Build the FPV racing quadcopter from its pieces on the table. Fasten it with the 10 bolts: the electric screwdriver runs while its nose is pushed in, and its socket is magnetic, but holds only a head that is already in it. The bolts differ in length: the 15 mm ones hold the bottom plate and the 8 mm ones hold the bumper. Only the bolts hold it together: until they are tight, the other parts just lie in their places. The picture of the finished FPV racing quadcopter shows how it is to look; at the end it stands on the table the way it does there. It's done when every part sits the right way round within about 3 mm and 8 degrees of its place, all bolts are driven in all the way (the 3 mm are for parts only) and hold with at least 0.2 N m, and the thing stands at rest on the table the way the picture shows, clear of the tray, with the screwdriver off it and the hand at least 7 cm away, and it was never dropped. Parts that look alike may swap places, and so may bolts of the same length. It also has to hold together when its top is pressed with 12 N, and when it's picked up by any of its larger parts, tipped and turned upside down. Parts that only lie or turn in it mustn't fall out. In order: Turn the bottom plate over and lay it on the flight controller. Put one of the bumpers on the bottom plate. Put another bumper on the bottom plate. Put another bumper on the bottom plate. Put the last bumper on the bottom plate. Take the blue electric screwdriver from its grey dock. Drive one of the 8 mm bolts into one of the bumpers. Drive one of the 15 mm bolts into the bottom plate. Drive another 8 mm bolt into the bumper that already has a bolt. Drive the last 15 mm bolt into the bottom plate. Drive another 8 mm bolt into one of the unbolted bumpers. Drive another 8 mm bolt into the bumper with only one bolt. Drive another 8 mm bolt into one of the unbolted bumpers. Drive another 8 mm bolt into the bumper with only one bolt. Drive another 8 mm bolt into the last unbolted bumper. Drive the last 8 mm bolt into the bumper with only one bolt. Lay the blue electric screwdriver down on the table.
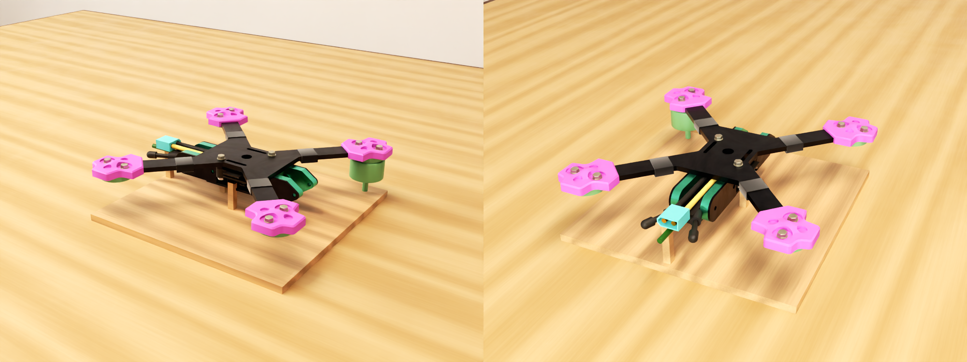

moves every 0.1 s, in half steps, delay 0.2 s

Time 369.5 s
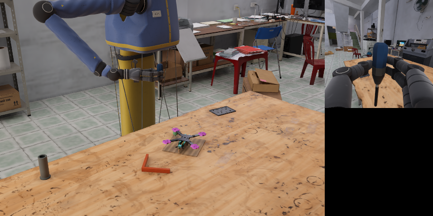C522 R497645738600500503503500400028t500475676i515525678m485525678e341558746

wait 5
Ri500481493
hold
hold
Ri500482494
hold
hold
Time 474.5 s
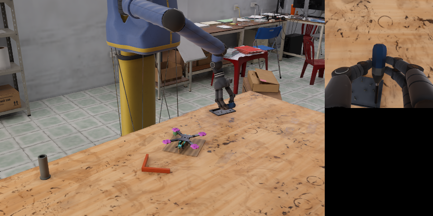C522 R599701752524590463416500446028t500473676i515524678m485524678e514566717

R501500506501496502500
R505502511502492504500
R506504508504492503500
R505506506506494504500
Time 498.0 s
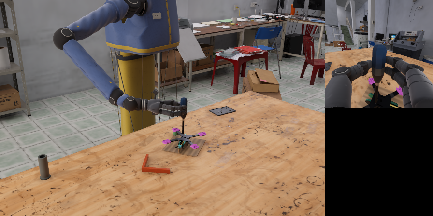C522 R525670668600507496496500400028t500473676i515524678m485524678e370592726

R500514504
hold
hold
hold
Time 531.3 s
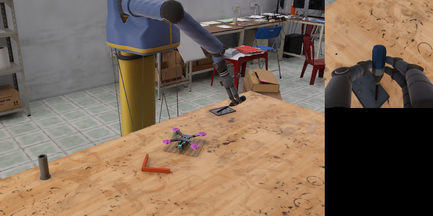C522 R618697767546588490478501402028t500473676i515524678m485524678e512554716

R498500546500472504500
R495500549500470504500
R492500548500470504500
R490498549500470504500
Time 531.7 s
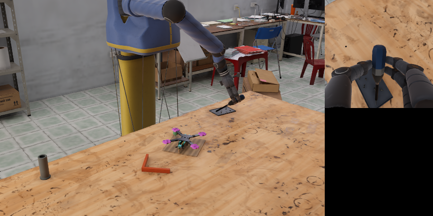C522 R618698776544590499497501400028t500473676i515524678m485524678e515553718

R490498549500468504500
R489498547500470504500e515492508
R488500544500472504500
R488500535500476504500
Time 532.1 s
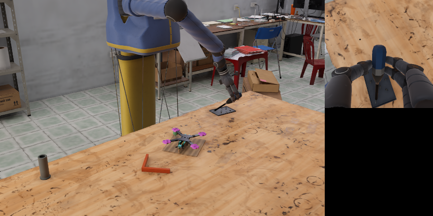C522 R616698786540591509520501402028t500473676i515524678m485524678e518552720

R487504524501484502500
R494496512500492500500
hold
hold
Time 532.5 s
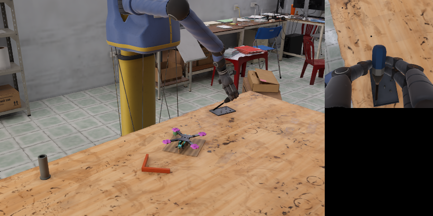C522 R613699791538592514532501405028t500473676i515524678m485524678e519551720

hold
hold
hold
hold
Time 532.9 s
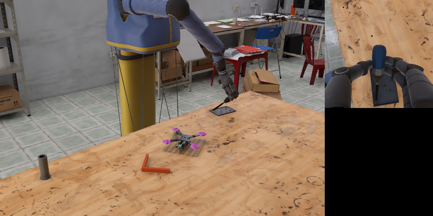C522 R614699791538592514532501405028t500473676i515524678m485524678e519551720

hold
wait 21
R498496505500498500500
R494498512501494502500
R490498516499490503500
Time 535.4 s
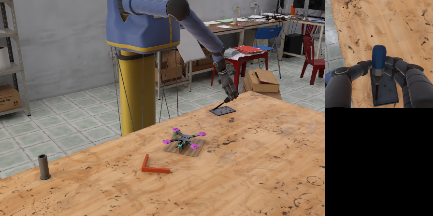C522 R614699791538592514532501405028t500473676i515524678m485524678e519551720

R487498519498488501500
R488498517498490501500
R492498506
R496498497501504502500
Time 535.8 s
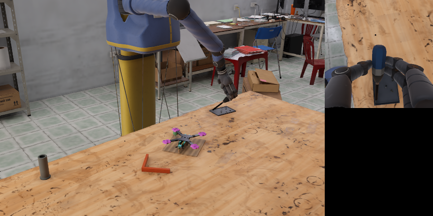C522 R611700794536592516539501408028t500473676i515524678m485524678e520550721

R500500491499510503500
R502502490498510505500
R502504495497508508500
R502508499498506510500
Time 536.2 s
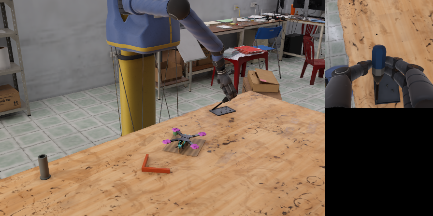C522 R612700793535593514535501407028t500473676i515524678m485524678e521550722

R504512503494502512500
R504514505495500513500
R508508507494500512500
R509504505495502509500
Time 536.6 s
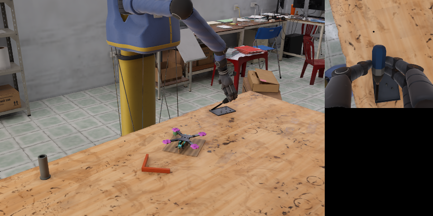C522 R612702792529595512534501406028t500473676i515523678m485524678e527550726

R510496506
R509490505
R509486505
R513484505
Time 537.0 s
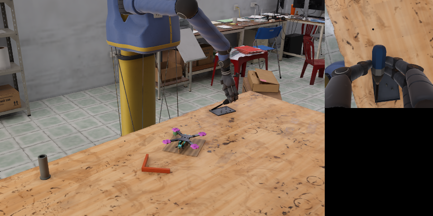C522 R614704793524597509533501406028t500473676i515523678m485524678e531549729

R520484506
R526486503
R526488499
R522490496
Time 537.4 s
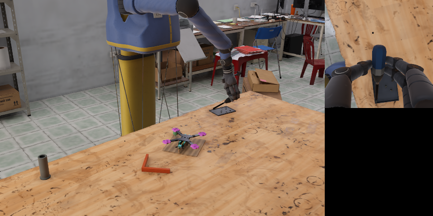C522 R617701794524597510533501406028t500473676i515523678m485524678e533548730

R513494498
R503496501
hold
hold
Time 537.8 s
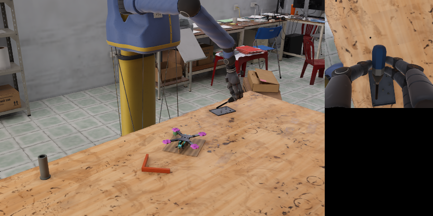C522 R621700793524597509533501406028t500473676i515523678m485524678e534548731

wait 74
Rm500480492
hold
hold
hold
hold
hold
hold
hold
hold
hold
hold
hold
hold
hold
hold
hold
hold
hold
hold
hold
Ri500482494
hold
hold
hold
hold
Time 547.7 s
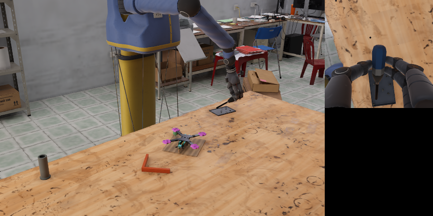C522 R621700792524597509533501406028t500473676i515523678m485524678e534548731

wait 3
R501492502
R500480504
R497468504
R491456504
R489454505500506500500
R489464505500516500500
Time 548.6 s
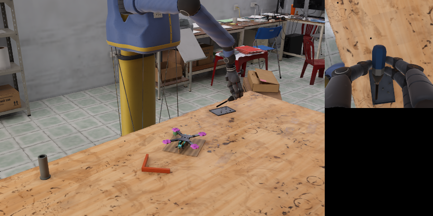C522 R620695793524597509533501406028t500473676i515523678m485524678e533544730

R490472503500528500500
R490470503499540498500e495492498
R487464504501552497500
R478460509500564496500
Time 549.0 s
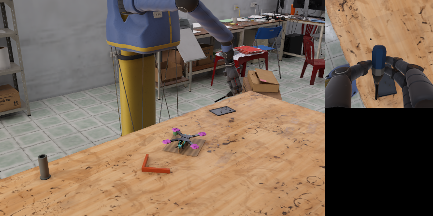C522 R618690793526597506518501402028t500473676i515524678m485524678e531541729

R469460508498572496500e511488510
R462466509498576496500
R458474509496576497500
R455482508496574497500e530518521
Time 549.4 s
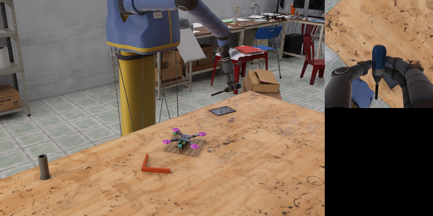C522 R613682793528596493471501404028t500473676i515524678m485524678e532539731

R456486506495572498500m500481493
R454492506495574498500
R454494506495576498500e553496550
R455494508494576501500e563458572
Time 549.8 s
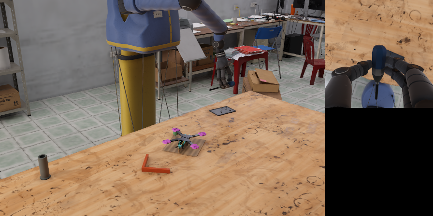C522 R603679793522595477426501433028t500473676i515524678m485524678e539541736

R456492506494576501500e568424591
R456494506492576502500e557440581
R455494504495576503500e545456565
R453496505495576504500e532476547
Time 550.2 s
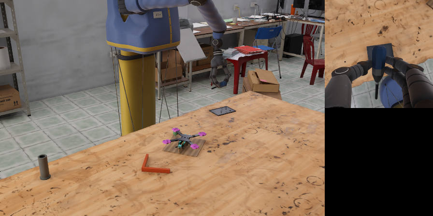C522 R594678794507593464402501482028t500473676i515524678m485524678e551530752

R456494501495576503500e518490529
R453500503495576504500e512492521
R451496499495578504500e501496502
R452498501495578504500e492510484
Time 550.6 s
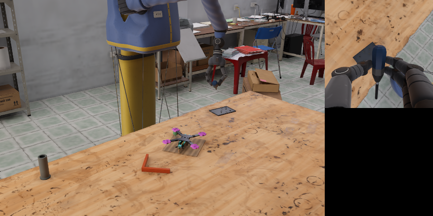C522 R584678794486592463407500537028t500473676i515524678m485524678e556526759

R453504505496576506500e490508483
R457502503498576505500e479510470
R457506503498576505500
R458514500499576507500
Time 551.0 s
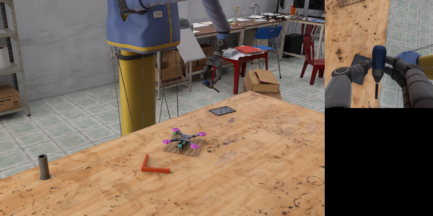C522 R573678795465590474441500581028t500473676i515524678m485524678e553527755

R461522501501574506500e447558426
R472526502500564504500
R484526503500552504500
R493522503502540504500
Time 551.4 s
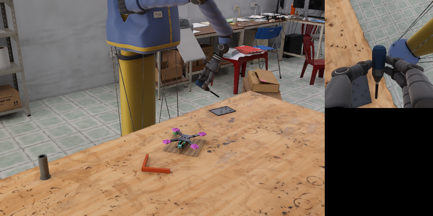C522 R564683795452588498496500600028t500473676i515524678m485524678e543538741

R498518501501530502500
R502518499500518500500
R506520499500510500500
R511518499
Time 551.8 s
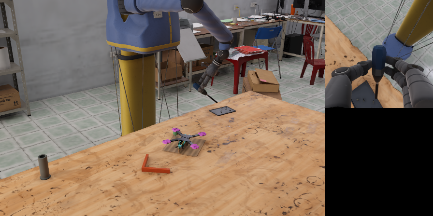C522 R563687796451587509518500598028t500473676i515524678m485524678e537546734

R513514500
R509508500499500498500
hold
R499496503
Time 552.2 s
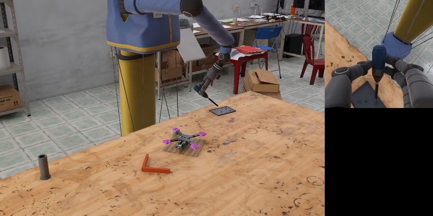C522 R565692795451587510521500598028t500473676i515524678m485524678e538549734

hold
hold
hold
hold
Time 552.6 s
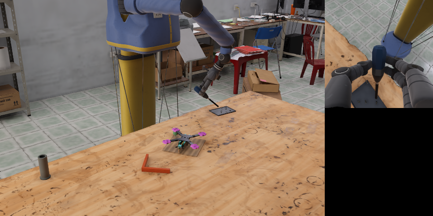C522 R565692795452587510521500598028t500473676i515524678m485524678e538549734

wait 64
R503498505500502500500
R507502510499506498500
R511504514499510498500e499510498
R512504516499512498500
R512502512501510497500
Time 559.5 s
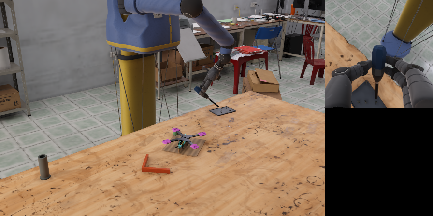C522 R566693796453587512525500597028t500473676i515524678m485524678e538550734

R513504505
R513506498
R510504497
R508498498
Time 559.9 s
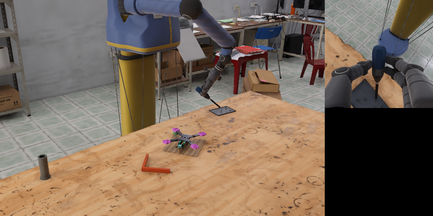C522 R569694797454588514529499596028t500473676i515524678m485524678e538553734

R506496499
R507496501
R505498502
R505500502
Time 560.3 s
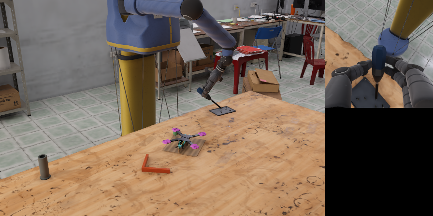C522 R571695797454588514529499596028t500473676i515524678m485524678e538553734

R503502501
hold
R501498502
Ri500482493
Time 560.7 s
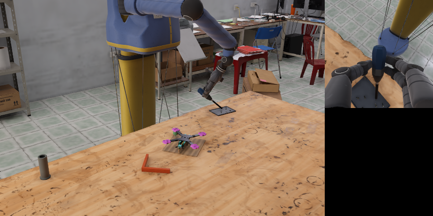C522 R571696796454588514529499596028t500473676i515524678m485524678e539553735

hold
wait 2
R503498501
R505500497
R509500491
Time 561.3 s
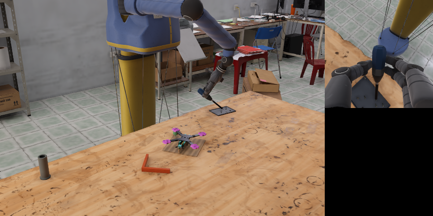C522 R571696796455588514529499596028t500473676i515524678m485524678e539553735

R512498488497500499500
R516496488
R522496490499500498500e511496508
R524498491
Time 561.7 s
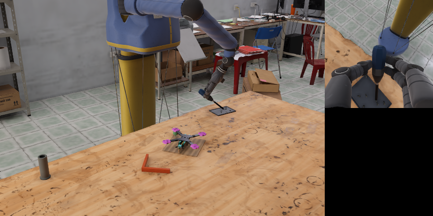C522 R574696794455588514529500596028t500473676i515524678m485524678e539553735

R527498491
R525500497499500498500
R527496496
R524498495
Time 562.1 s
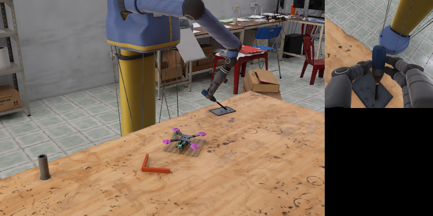C522 R579697792456588514529500596028t500473676i515524678m485524678e541553737

R526498494497500499500
R524498495
R521498497499500498500
R519498498
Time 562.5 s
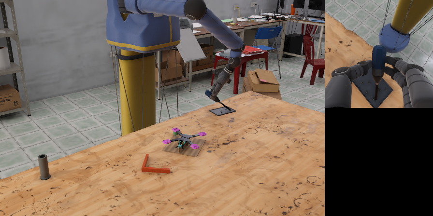C522 R584697790457589513529500596028t500473676i515524678m485524678e544553740

R515496499
R511496499
R506496499
R503498501499500498500
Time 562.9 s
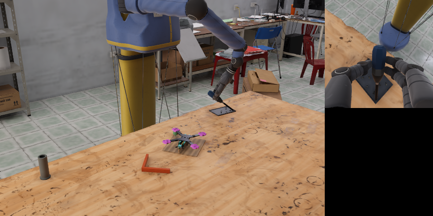C522 R588697789457589513529500596028t500473676i515524678m485524678e545553741

R501500502498500496500
R499504503497500495500
R499506503498500492500
R495510504497500488500e484500485
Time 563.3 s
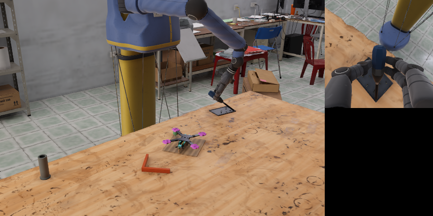C522 R588698789459590513529500596028t500473676i515524678m485524678e544553740

R494512505496500487500
R494510505496500487500
R495508504497500488500
R495500504
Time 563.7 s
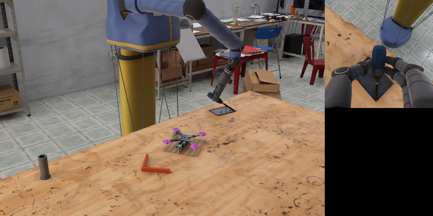C522 R587700789466593510529500596028t500473676i515524678m485524678e540553736

R495494504
R494488505
R489484505
R482482504
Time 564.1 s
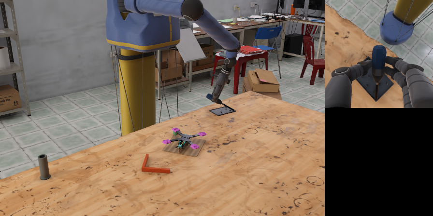C522 R585701790469595509529500596028t500473676i515523678m485524678e539553734

R477482502
R475484499
R477488493
R485494496
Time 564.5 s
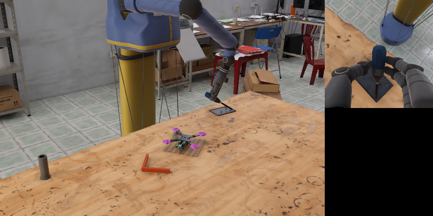C522 R581698789470595509529500596028t500473676i515523677m485524678e535551732

R496496500
hold
hold
hold
